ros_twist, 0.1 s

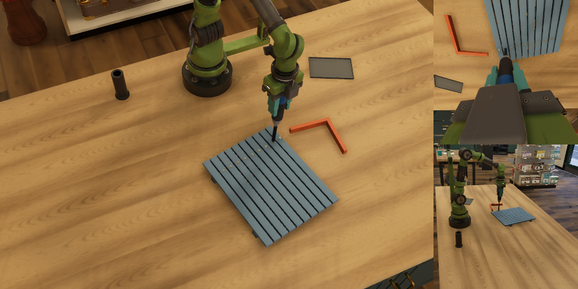R 341 76 195, 1 0 -100, 18 -98 1, 32. Camera 1026 -385 1171, -53 22 -82, 38 92 -1

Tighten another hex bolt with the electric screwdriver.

twist: {linear: {x: -0.005, y: 0.002, z: 0.000}, angular: {x: 0.00, y: 0.00, z: 0.00}}
gripper: {position: 0.000}
